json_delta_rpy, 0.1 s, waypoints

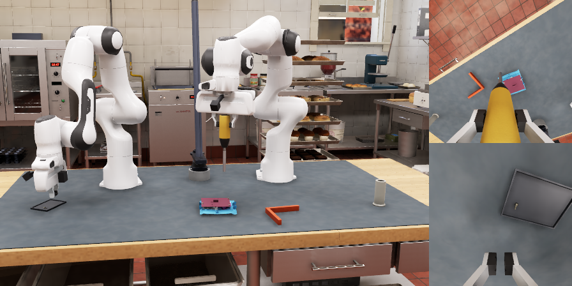R 381 -590 75, 0 4 -100, -97 24 1, 10. L 589 15 356, 5 -3 -100, -50 -87 0, 37. Camera 2123 -259 612, -97 15 -20, 15 99 0

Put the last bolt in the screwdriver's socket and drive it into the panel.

{"right": {"position": {"x": -25.5, "y": -24.5, "z": -14.7}, "rotation": {"roll": -1.8, "pitch": 0.0, "yaw": -6.5}}, "left": {"position": {"x": 0.0, "y": 0.0, "z": 1.1}, "rotation": {"roll": 0.1, "pitch": 0.3, "yaw": -0.4}, "grip": 0.33}}
